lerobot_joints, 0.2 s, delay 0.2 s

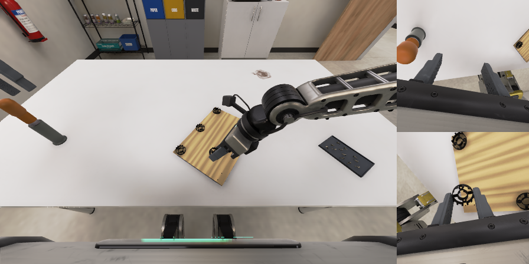R joints 104 47 -118 133 -91 42 29, 310 -56 103, 0 49 -87, 80 -52 -29, 37. L joints 125 73 -115 73 -66 101 -8, 420 470 248, 0 -29 -96, -17 -94 29, 73. Torso joints 345. Base. Head 0 52. Camera 115 0 451, 61 0 -79, 0 -100 0
{"right_j1.pos": 103.9, "right_j2.pos": 46.8, "right_j3.pos": -117.8, "right_j4.pos": 132.6, "right_j5.pos": -90.8, "right_j6.pos": 41.6, "right_j7.pos": 28.6, "right_grip.pos": 34, "left_j1.pos": 125.1, "left_j2.pos": 73.4, "left_j3.pos": -115.1, "left_j4.pos": 73.3, "left_j5.pos": -66.2, "left_j6.pos": 101.1, "left_j7.pos": -7.7, "left_grip.pos": 67, "t1.pos": 345.2, "forward.pos": 0.0, "left.pos": 0.0, "turn_left.pos": 0.0, "pan.pos": -0.1, "tilt.pos": 52.1}

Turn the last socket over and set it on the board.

{"right_j1.pos": 105.9, "right_j2.pos": 37.1, "right_j3.pos": -119.6, "right_j4.pos": 133.2, "right_j5.pos": -95.0, "right_j6.pos": 50.6, "right_j7.pos": 0.6, "right_grip.pos": 25, "left_j1.pos": 123.3, "left_j2.pos": 71.3, "left_j3.pos": -115.9, "left_j4.pos": 64.2, "left_j5.pos": -80.4, "left_j6.pos": 100.6, "left_j7.pos": -29.3, "left_grip.pos": 78, "t1.pos": 346.6, "forward.pos": -0.2, "left.pos": 0.0, "turn_left.pos": 0.0, "pan.pos": 0.0, "tilt.pos": 51.9}
